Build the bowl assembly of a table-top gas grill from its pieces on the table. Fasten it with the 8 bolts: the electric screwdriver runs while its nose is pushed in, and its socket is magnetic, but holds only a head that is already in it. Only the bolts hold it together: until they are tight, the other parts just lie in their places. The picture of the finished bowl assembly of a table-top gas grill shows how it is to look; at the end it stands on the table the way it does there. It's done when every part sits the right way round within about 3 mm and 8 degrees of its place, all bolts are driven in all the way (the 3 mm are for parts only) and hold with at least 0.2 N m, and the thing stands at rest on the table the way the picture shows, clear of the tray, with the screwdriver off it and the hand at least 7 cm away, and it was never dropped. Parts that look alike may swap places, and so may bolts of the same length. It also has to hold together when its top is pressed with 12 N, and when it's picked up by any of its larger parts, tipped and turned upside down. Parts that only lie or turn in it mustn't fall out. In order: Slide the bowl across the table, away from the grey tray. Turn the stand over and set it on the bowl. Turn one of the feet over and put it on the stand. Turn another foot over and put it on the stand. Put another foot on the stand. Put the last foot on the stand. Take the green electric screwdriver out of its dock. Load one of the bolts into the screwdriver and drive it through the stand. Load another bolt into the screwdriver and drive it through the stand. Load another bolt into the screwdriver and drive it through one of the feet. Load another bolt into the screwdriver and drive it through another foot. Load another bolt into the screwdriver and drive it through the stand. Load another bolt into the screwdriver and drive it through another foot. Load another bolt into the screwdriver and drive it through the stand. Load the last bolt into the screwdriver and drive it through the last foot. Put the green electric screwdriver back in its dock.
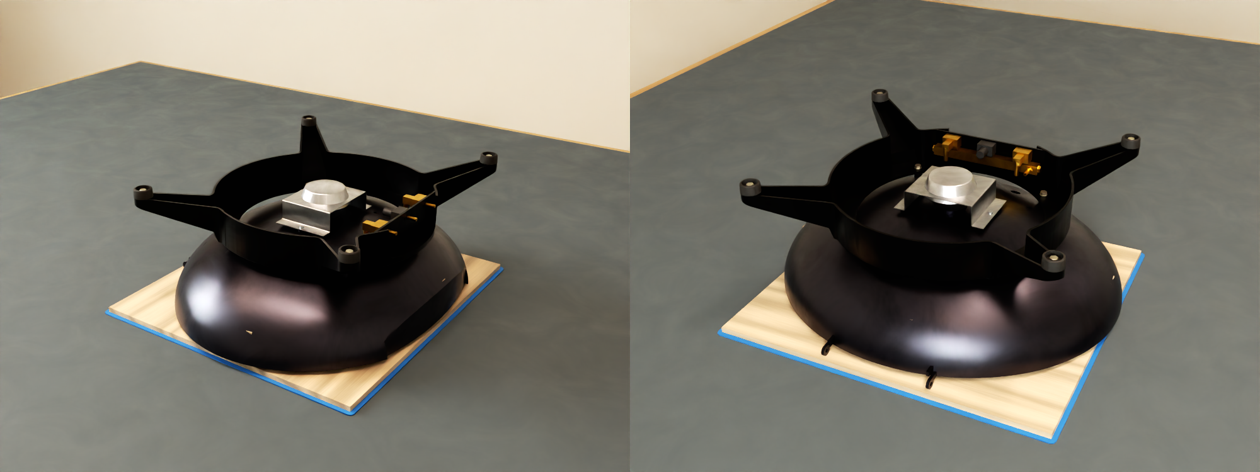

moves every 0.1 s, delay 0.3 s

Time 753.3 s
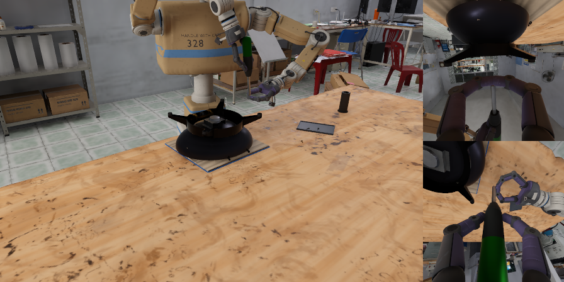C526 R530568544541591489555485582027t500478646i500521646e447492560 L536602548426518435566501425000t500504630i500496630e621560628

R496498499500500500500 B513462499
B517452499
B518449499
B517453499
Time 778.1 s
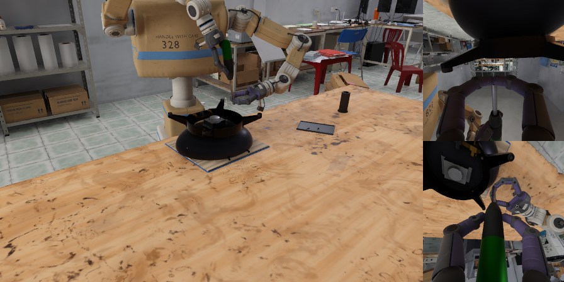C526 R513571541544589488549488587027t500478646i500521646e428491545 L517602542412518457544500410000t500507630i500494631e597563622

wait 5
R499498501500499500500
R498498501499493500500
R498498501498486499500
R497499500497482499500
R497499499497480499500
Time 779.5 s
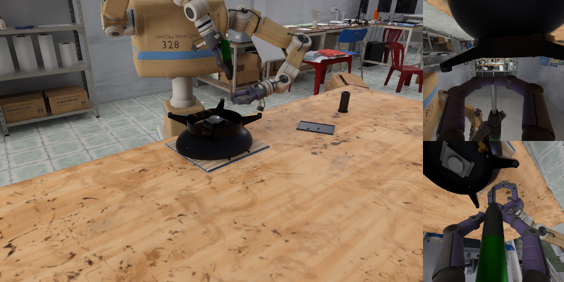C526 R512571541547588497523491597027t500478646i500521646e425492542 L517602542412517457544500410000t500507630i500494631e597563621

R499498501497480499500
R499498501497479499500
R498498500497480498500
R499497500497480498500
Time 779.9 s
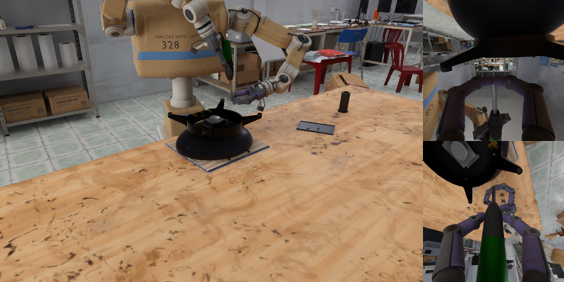C526 R512571540548587507495495600027t500478646i500521646e423493541 L517602542412517457544500410000t500507630i500494631e597563622

R498498500497480498500
R498498499497480499500
R499497499497480499500
R500497499497481499500
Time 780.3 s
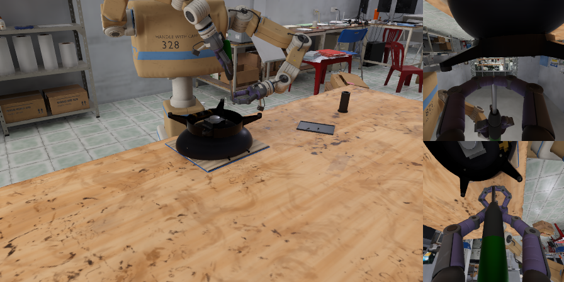C526 R512571540546587517467499594027t500478646i500521646e423495540 L517602542412517457544500410000t500507630i500494631e597563622

R500498500498487499500
R499499501 Li500511492
hold
L498498501
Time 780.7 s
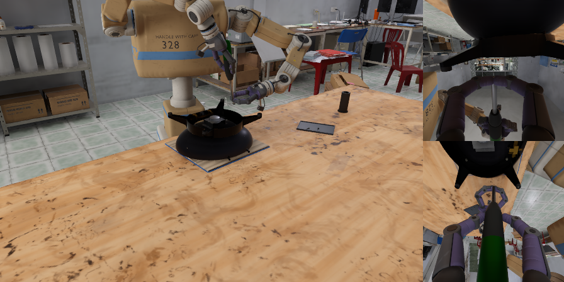C526 R513571540541587526443503582027t500478646i500521646e426496541 L517602542412517457544500410000t500507630i500494631e597563622

hold
hold
Lt500494496
hold
R498497501
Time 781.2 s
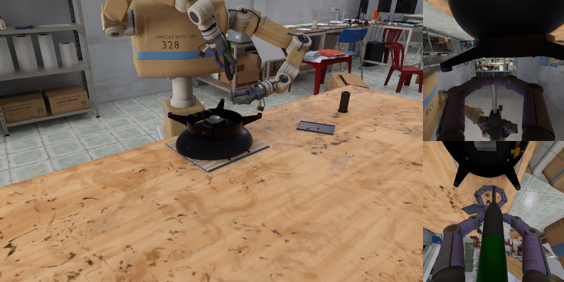C526 R513571540541587526441504581027t500478646i500521646e427496541 L517602542412517457544500410000t500507630i500494631e597563622

R498496501
R498496501
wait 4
L499500501t500495497i500509494
Lt500498499i500504498
Lt500501500i500499500
Lt500503500i500497500
Lt500504500i500496500
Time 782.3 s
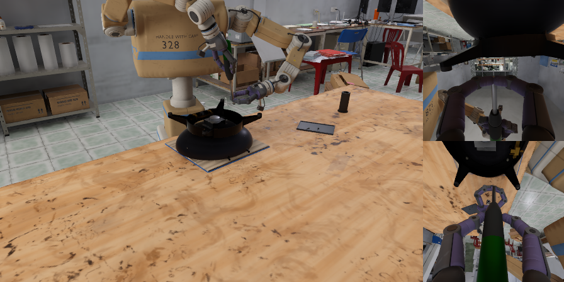C526 R513571540541587526441504581027t500478646i500521646e427496541 L517602542412517457544500410000t500507630i500494631e597563622

Lt500503500
Li500497500
hold
hold
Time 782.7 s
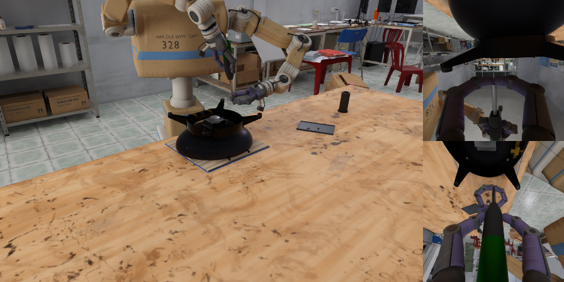C526 R513571540541587526441504581027t500478646i500521646e427496541 L517602542412518457544500410000t500509630i500493631e597563622

R498496501
R498495500
R497492500
R497490500
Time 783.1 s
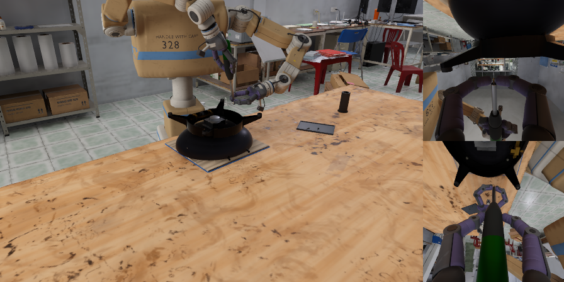C526 R513571540541587526441504581027t500478646i500521646e427496541 L517602542412517457544500410005t500511630i500489631e597563622

R497488501
R497488501
R498491501
R498495500
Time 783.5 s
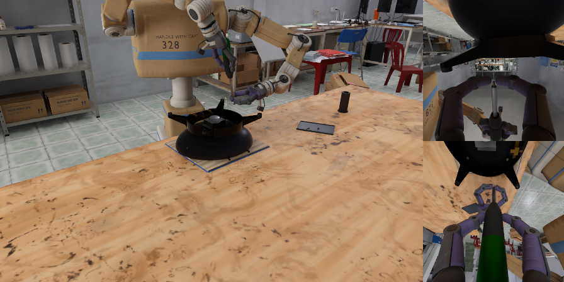C526 R512569540541587526441504581027t500478646i500521646e426495541 L517602542412517457544500410006t500511630i500489631e597563622

hold
hold
hold
hold
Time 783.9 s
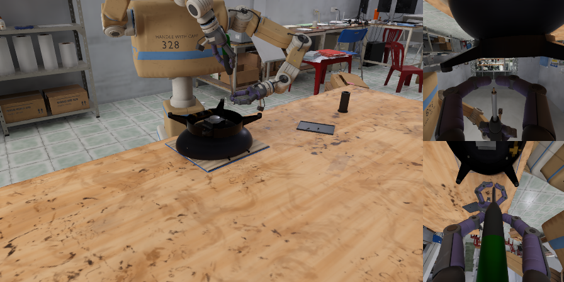C526 R512566540541587526441504581027t500478646i500521646e426494542 L517602542412517457544500410006t500511630i500489631e597563622

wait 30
L500498501
L507496505
L515494510
L520494513
L521494512
L515495507
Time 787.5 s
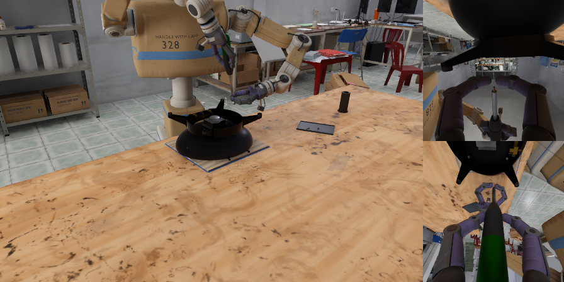C526 R512566540541587526441504581027t500478646i500521646e426494542 L518602542412518457544500410006t500511630i500489631e598562622

L505497503
hold
hold
L499499501
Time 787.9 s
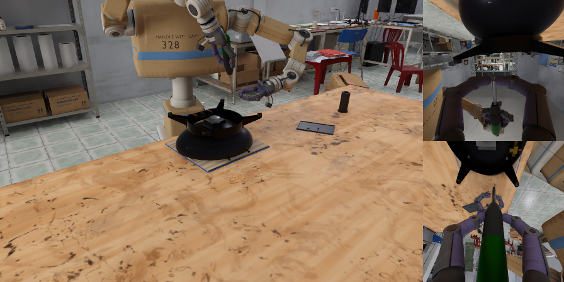C526 R512566540541587526441504581027t500478646i500521646e426494542 L526600547412518457544500410006t500511630i500489631e600558628

hold
L499498501
L499495500
L499491500
L499486500
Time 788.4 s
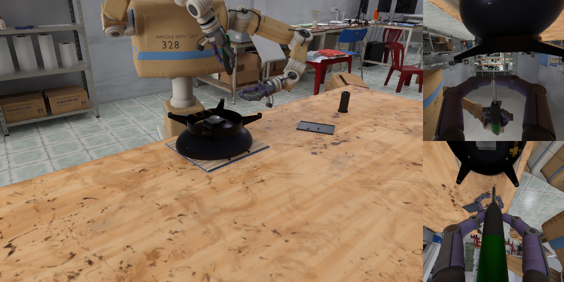C526 R512566540541587526441504581027t500478646i500521646e426494542 L527600547412517457544500410006t500511630i500489631e600558628

L499484501
L499485501
L499488501
hold
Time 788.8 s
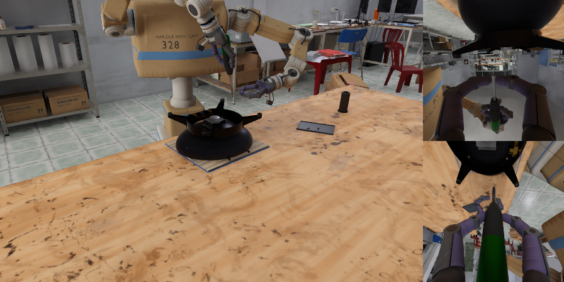C526 R512566540541587526441504581027t500478646i500521646e426494542 L527596547412518457544500410006t500511630i500489631e601557629

hold
hold
hold
hold
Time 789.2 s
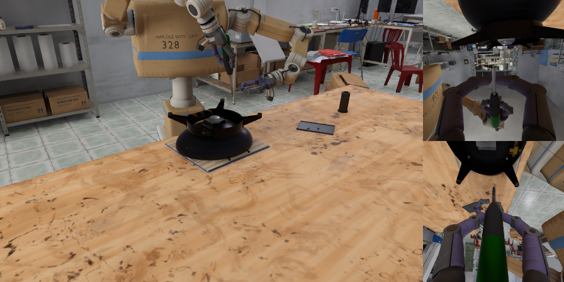C526 R512566540541587526441504581027t500478646i500521646e426494542 L527593547412518457544500410006t500511630i500489631e601555630

L499498501 B500498502
B502491512
B505478528
B508464545
B510454559
B512448567
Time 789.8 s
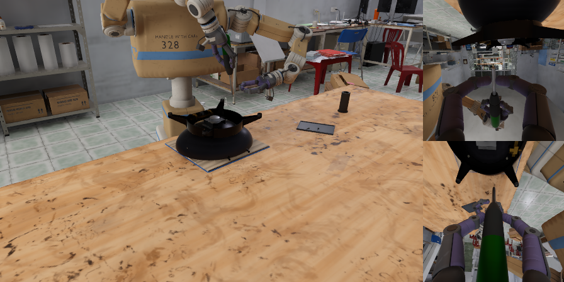C526 R512566540540587527439504579027t500478646i500521646e425494541 L527593547412517455546500411006t500511630i500489631e600555631

B513446570
B513447569
B511454560
B508464546
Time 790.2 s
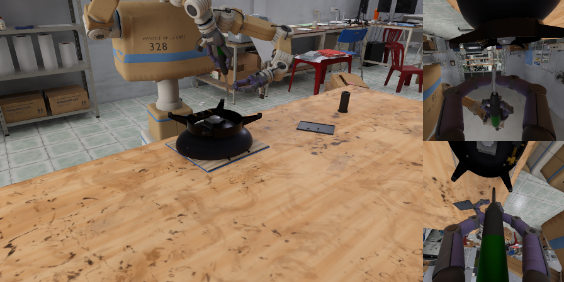C526 R508566539537587532429504570027t500478646i500521646e423494527 L521592548420518443558500418006t500511630i500489631e582555642

B505478528
hold
hold
hold
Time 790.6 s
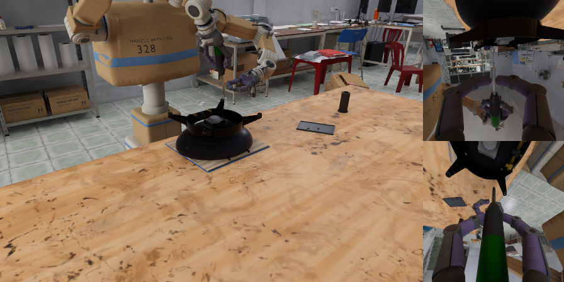C526 R505566538530587539417504556027t500478646i500521646e423494512 L516593549431518429572500430006t500511630i500489631e560555653

hold
hold
hold
hold
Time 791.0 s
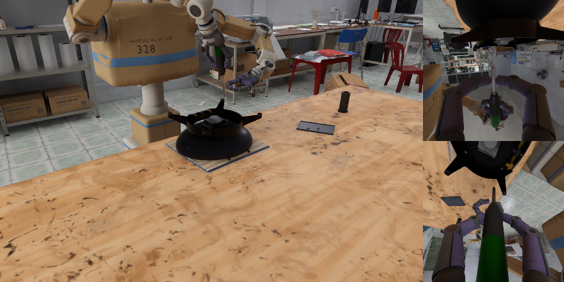C526 R505566538529587539417504555027t500478646i500521646e424494510 L517593550432517429572500431006t500511630i500489631e557554654

hold
hold
hold
hold
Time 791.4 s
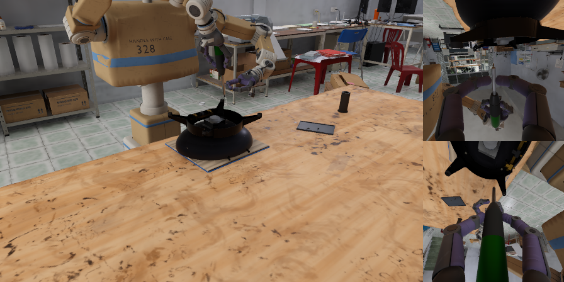C526 R505566538530587539417504555027t500478646i500521646e423494510 L516593550432517429572500431006t500511630i500489631e557555653

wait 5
R497498498500501500500
R496498493500502501500
R494497484499505501500
R492497473499508502500
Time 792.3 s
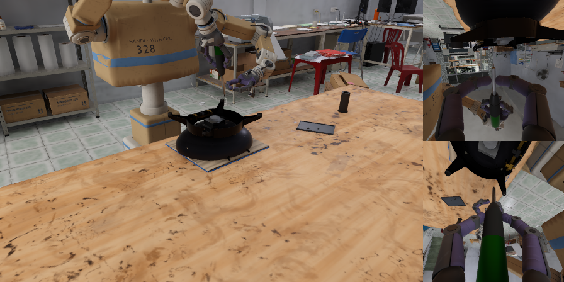C526 R505566538530587539417504555027t500478646i500521646e423494510 L516593550432517429572500431006t500511630i500489631e558555653

R489497462498511503500
R488497455498513504500
R487497452498515505500
R486497451498515504500
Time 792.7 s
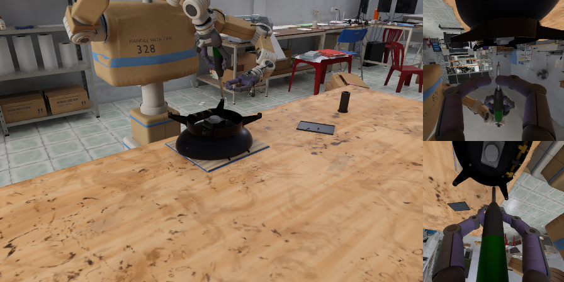C526 R503566530531588535421502562027t500478646i500521646e421494508 L516593550432517429572500431006t500511630i500489631e557555653

R486497453498515504500
R485497451498515504500
R485497452498515503500
R486497452498515502500
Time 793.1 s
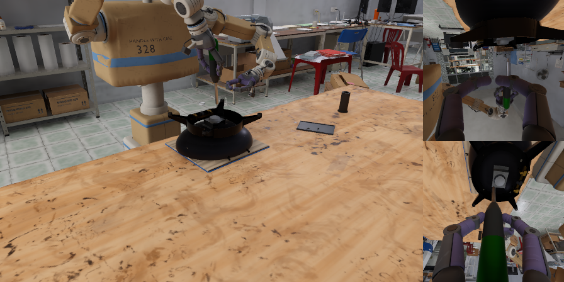C526 R498566510532591527436500577027t500478646i500521646e417493505 L516593550432517429572500431006t500511630i500489631e557555653

R487497457498514502500
R490498463498512502500
R492499472498509501500
R494500483499506501500
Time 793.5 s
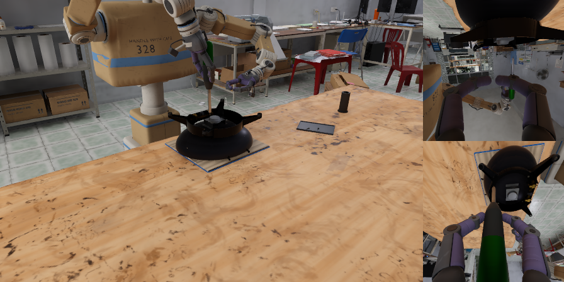C526 R493565490532593518453499588027t500478646i500521646e414494502 L516593550432517429572500431006t500511630i500489631e557555654

R496500492
hold
hold
hold
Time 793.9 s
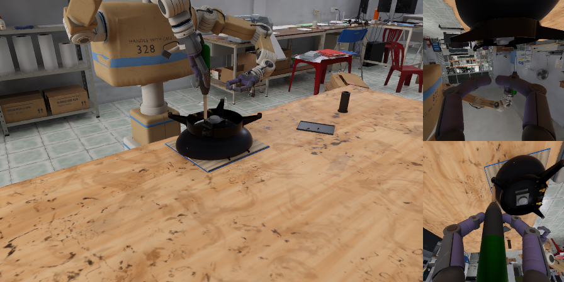C526 R490566479532594513464499593027t500478646i500521646e414495500 L516593550432517429572500431006t500511630i500489631e557554654

hold
hold
hold
hold
hold
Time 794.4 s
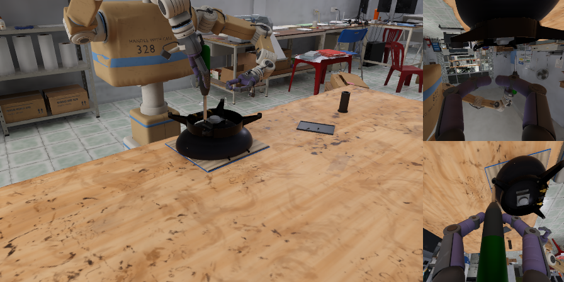C526 R490566479532594513464500593027t500478646i500521646e414495500 L516593550432517429572500431006t500511630i500489631e557554654

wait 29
R497500500
R497503500
R497507500
R497510500
R497511500
R497510501
R498507501e502510495
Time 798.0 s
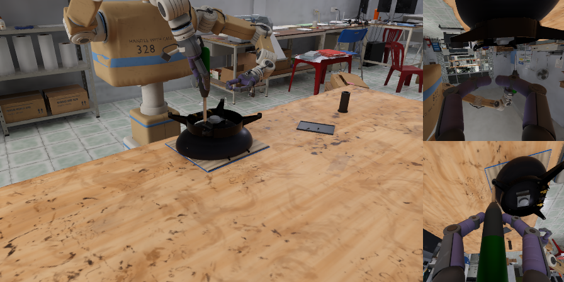C526 R490568479532594513464500593027t500478646i500521646e414496500 L516593550432517429572500431006t500511630i500489631e557554654

R498504500
R497502500
R497500500
hold
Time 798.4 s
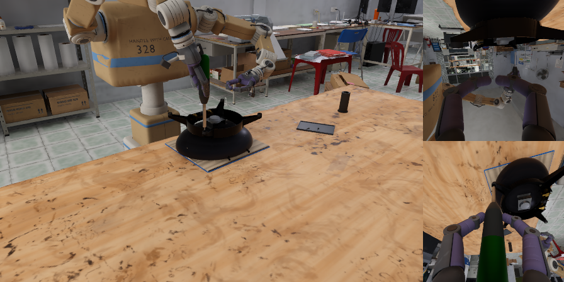C526 R490573479532594513464500593027t500478646i500521646e413499498 L516593550432517429572500431006t500511630i500489631e557554654

hold
R498498501
hold
hold
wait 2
